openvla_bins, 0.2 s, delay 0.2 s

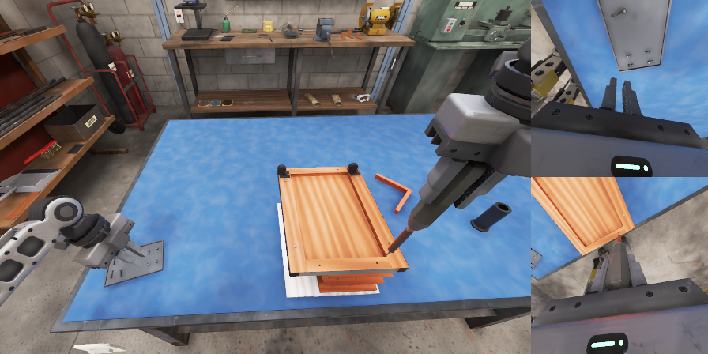R 235 23 275, 0 70 71, 98 15 -15, 29. L -322 205 536, 35 66 66, 14 -73 66, 12. Base. Head 0 45. Camera 1364, 0 -71 -71

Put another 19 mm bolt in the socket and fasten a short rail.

128 128 128 128 128 128 0 112 130 125 140 154 180 27 128 128 128 128 128
